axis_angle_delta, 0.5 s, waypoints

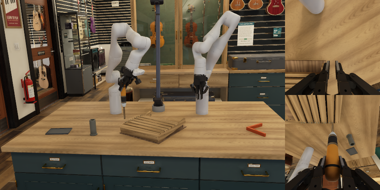R 451 -172 291, -25 -43 -87, 87 -50 0, 31. L 296 294 195, 0 -1 -100, 50 87 -1, 14. Camera 2002 176 633, -96 -14 -24, -14 99 -4

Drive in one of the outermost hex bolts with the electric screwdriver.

right position: -0.4 0.2 -1.7; gripper: 2.2
left position: 0.0 0.0 0.0
